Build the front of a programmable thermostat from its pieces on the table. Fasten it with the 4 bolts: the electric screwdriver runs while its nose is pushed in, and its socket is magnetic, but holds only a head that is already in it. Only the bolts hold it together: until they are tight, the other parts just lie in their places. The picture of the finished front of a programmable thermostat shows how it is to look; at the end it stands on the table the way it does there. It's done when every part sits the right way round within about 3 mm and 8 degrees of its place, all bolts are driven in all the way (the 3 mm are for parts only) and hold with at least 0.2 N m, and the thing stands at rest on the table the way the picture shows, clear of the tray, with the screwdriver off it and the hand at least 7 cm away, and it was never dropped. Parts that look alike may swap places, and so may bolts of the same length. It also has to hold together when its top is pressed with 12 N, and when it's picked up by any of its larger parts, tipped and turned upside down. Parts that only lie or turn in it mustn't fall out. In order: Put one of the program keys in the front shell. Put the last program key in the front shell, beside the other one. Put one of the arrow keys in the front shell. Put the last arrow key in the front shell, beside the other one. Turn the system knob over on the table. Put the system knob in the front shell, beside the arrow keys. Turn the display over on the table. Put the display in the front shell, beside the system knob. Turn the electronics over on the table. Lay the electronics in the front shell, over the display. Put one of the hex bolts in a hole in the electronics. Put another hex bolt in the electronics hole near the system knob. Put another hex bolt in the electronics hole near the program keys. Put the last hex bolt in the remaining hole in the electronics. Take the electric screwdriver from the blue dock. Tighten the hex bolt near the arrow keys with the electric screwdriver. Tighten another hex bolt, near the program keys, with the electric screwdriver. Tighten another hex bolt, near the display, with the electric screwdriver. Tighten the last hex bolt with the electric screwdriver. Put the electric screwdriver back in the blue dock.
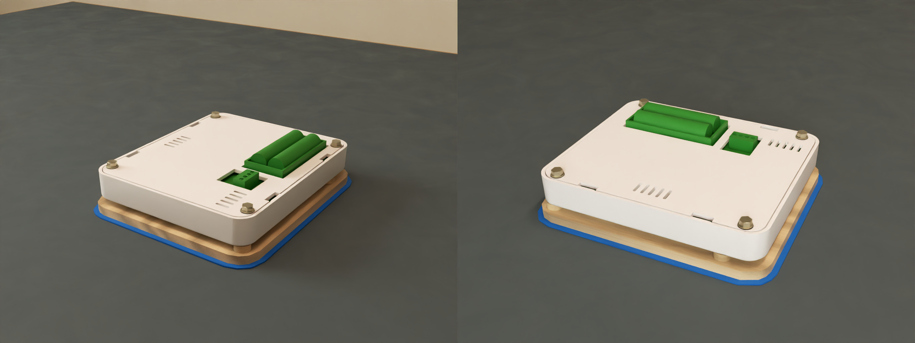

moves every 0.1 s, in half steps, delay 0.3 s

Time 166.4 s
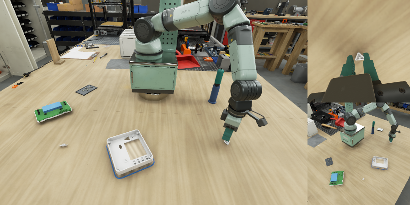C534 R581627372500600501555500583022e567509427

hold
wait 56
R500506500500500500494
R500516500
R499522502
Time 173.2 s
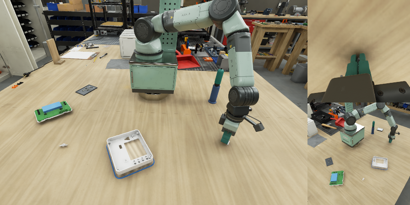C534 R581632372500600500555500583006e567513425

R500492500
R500478500
R501470498
R500472500
R500484500
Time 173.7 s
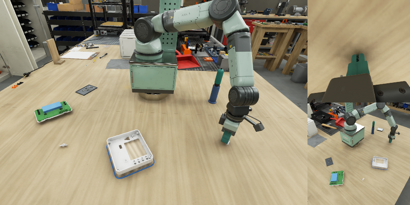C534 R581631372500600500555500583003e567512426

hold
hold
hold
hold
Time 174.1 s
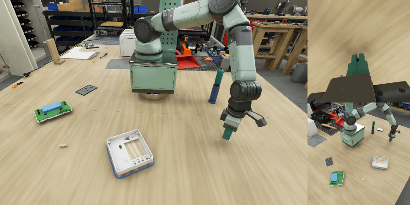C534 R581626372500600500555500583003e567509427

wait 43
R498490499500498500500
R494470495500494500500
R480458484500480500500
R458458466500460500500
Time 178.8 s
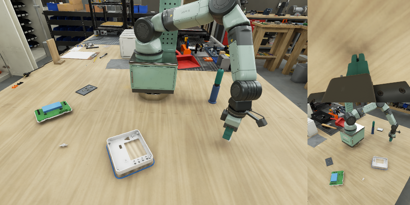C534 R581626372500600501555500583003e567509427

R439468448500444500500
R428480440500432500500
R423492436502428501500
R421496432500426500500
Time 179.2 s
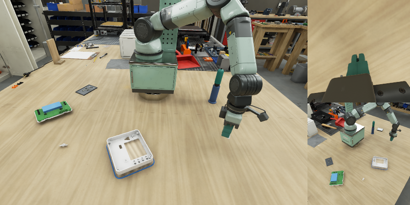C534 R575618367500600500537500593003e563503425

R422498435500426500500
R421494439500424500500
R420496446500424500500
R420500456500426500500
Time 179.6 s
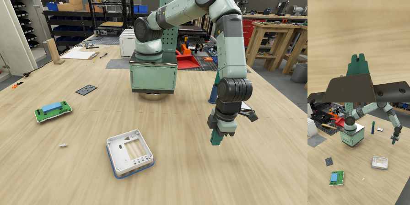C534 R559616353500600500486500599003e550500412

R416502464500426500500
R421500478500426500500
R415500491500426500500
R415500504500426500500
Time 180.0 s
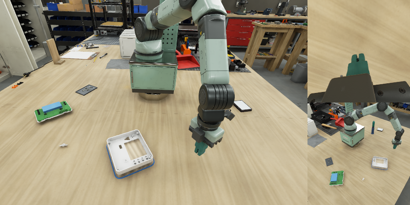C534 R541615343500600500436500577003e535500401

R411500516500424500500
R409500530500424500500
R409502543500426500500
R406502553502426501500
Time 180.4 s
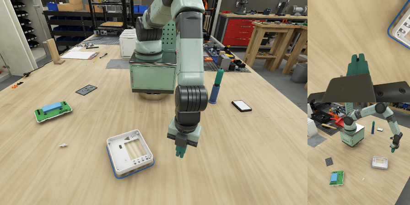C534 R524615341500600500405500532003e520497396

R405502557502426501500
R404502559502426501504
R408502560500428500500
R408502560500428500500
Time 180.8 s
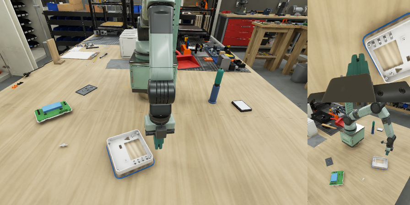C534 R504616351500600500402500478003e503490396

R419510553502434501500
R432526543502444501500
R452538531501462498500
R478542515500484500500
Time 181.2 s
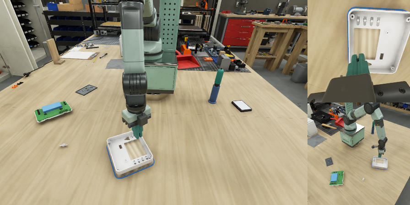C534 R484616363500600500427500432003e484485399

R493532505
R500514500
R498504499500500500500
hold
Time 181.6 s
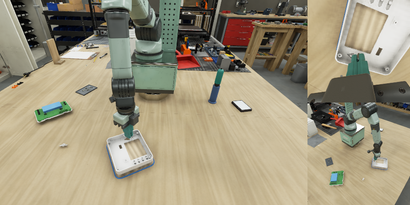C534 R477624369500600500445500417003e474488398

R500500500
hold
hold
hold
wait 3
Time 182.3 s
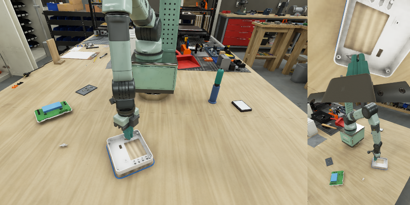C534 R476625369500600500445500417003e475490397

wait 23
R500502500
R501508498
R501512498
R500512500
R500508500
R500504500
R500502500
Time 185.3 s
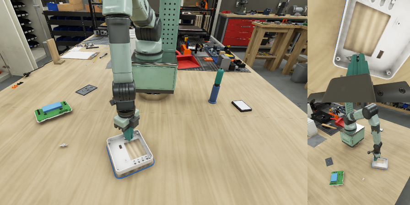C534 R476627368500600500445500417003e475491397

hold
R502500501
hold
R502502501
R500504500
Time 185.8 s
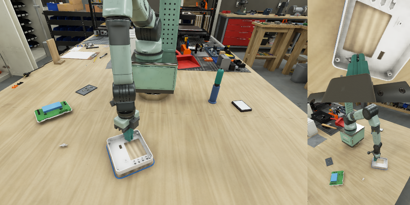C534 R476628369500600500445500417003e475492396

R498504499
R498506499
hold
hold
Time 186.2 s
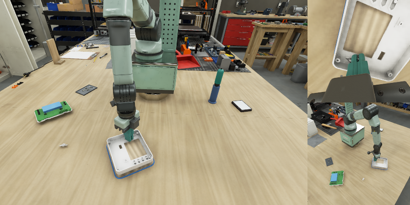C534 R477628369500600500445500417003e475492396

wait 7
R498502499500500500514
R498500499500500500506
hold
hold
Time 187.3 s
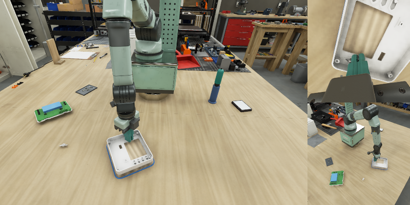C534 R476629368500600500445500417003e475493396

hold
hold
hold
hold
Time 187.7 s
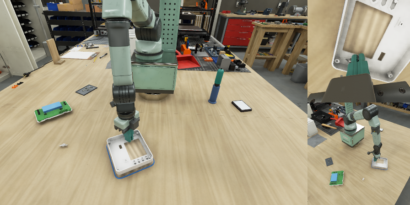C534 R476629368501600500445501417008e474493396

hold
hold
hold
hold
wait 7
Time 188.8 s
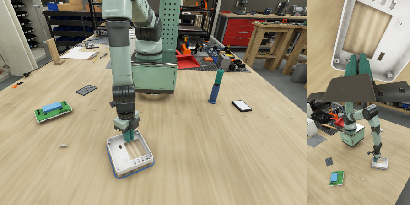C534 R476629368500600500445500417009e475493396

hold
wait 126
R500488500
R500468500
R500444500
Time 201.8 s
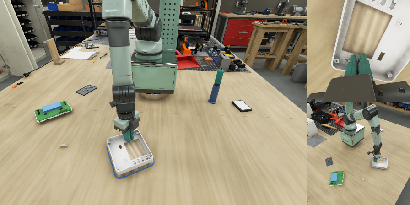C534 R476629368500600500445500417009e475493396

R497428500502498501525
R487422500505494507500
R473418499507490511500
R448428497512482520500
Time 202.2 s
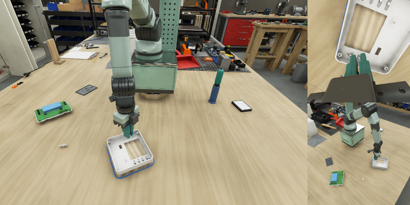C534 R476620368500600500445500417009e474488399

R421444496516474531500
R400460494519468541500
R384478492518464548500
R373490488516460554500
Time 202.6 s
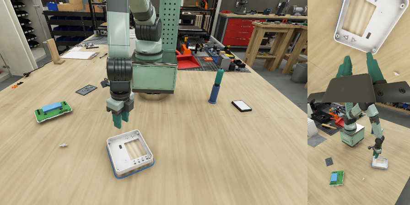C534 R468604368489599506454500411034e476477407

R369496488513458557500
R372496484509458556500
R378496482505458555500
R398506483501464550500e607594447
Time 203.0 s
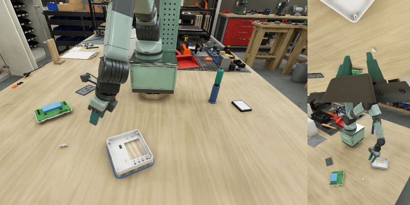C534 R444600366454588510479500402034e484479404

R422522486499470540500
R438536488495476532500e606644454
R452552493496482525500
R467566494498486519500
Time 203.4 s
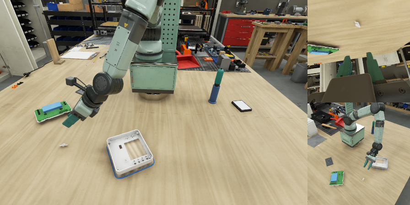C534 R420601363424565496506500400034e500492394

R478576495498490512500
R486574499499494507500
R493562499e490558490
R496548502
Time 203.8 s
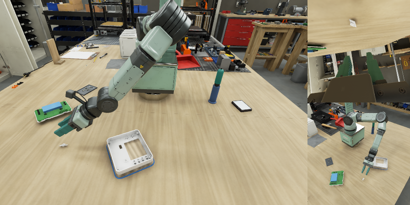C534 R410612361416552485518500402034e513518386

R500526500
R502510501
hold
hold
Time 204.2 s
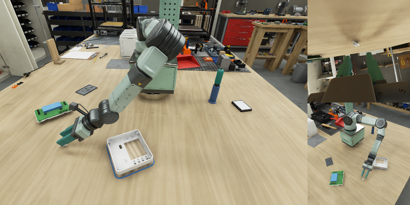C534 R409624361415550483520501402034e510531384

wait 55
R500500500500500500497
R500508497499502502496
R499520494499504502508
R499526494500504500500
R500524497498504499497
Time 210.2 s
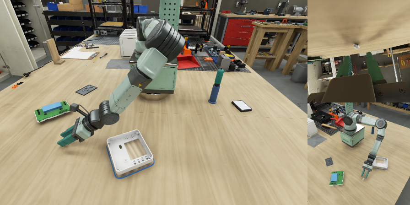C534 R409624361415550483520500402034e509532383

R500518497500502500500
R501508496
R502500494
R502496494500500500497
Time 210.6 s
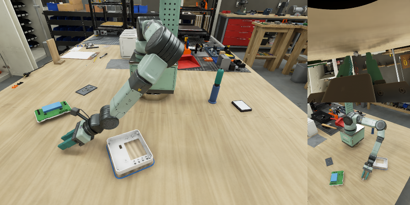C534 R409629360415550485517500401032e509536383

R501494493
R501494496
R499498502
R498506509
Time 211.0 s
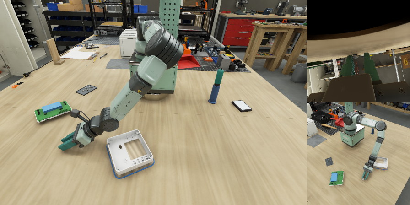C534 R409629359414550486517500401024e509537383

R497508510
hold
hold
R500500500500500500497
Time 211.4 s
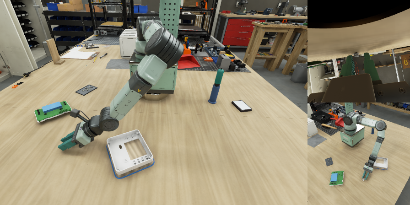C534 R409629360414550486517500401024e509537383

R500500500500500500496
R500500500500500500508
R500500500500500500497
hold
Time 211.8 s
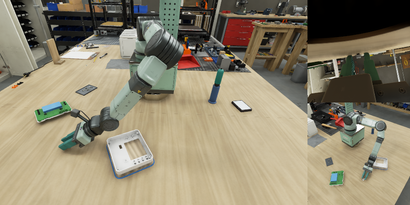C534 R409630360414550486517500401024e509537383

hold
R500500500500500500497
hold
R500500500500500500497
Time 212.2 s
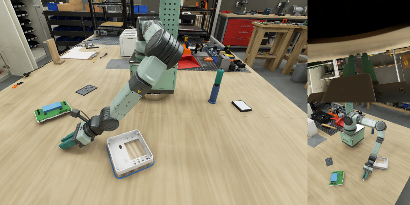C534 R409630360414550486517500401017e509537383

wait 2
R500492500
R500478500e509484502
R500476500
hold
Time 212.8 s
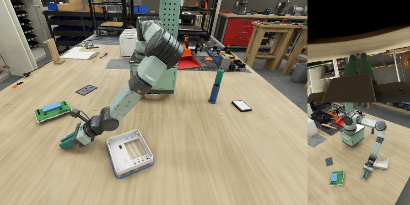C534 R409630360414550486517500401013e509537383

R500498500
hold
hold
hold
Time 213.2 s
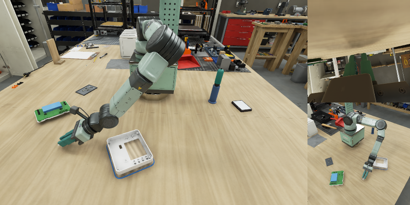C534 R409626360414550486517500401013e510535383

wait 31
R500492500
R500472500
R496448502
R491426505503502500500
R478432515507508501500
R457474535514518501500e448464497
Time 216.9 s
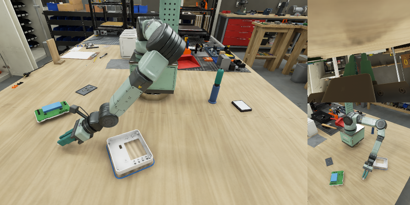C534 R409624360414550486517500401013e511533384

R439508557524528499500
R446514577532536492500
R463504588535540482500
R484500590535542469500
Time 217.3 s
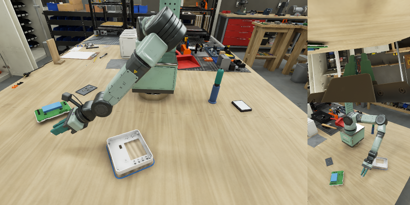C534 R404612364414550493511505401013e507522384

R503500587534542458500
R525498571530538447500
R538496558524534438500
R548496539517528431500
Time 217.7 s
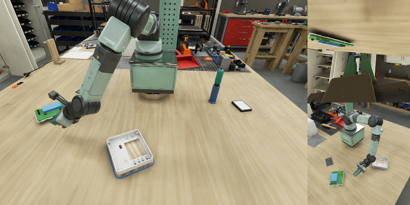C534 R396614381424557530485529406013e478511387

R553500520505524430500
R554500502495518429500
R554500487488514429500
R550500473481510434500
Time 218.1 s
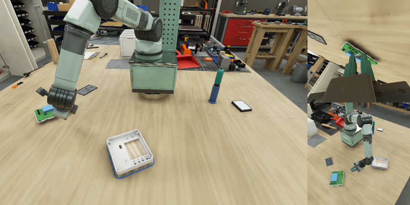C534 R403613394463574556482553417013e454503398

R542502467476506437500
R534502461468504441500
R525502456464502446500
R517502457462500454500
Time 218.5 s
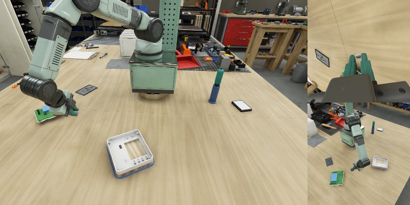C534 R414613391510585551500551414013e437503410

R512504459463500460500e447546547
R506516461465500467500
R502536466470500471500
R502558478481500482500
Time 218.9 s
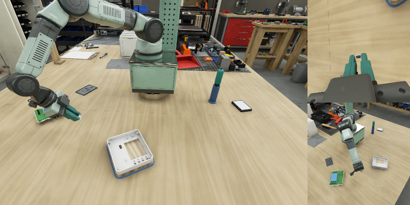C534 R420612383545585529514525404013e424510420

R502570491489502491500
R501564496
R500546497
R501524498
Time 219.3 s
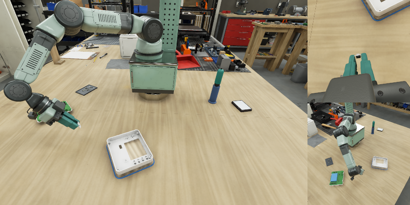C534 R421619376561578512517502402013e416524426

R500508500
hold
hold
hold
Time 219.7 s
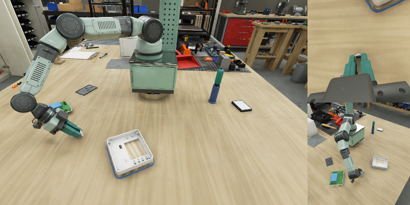C534 R421629375562577510517499401013e416532425

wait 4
R496500499498500512500
R490500500496500527500
R487498497494500536500
R484500498493500538500
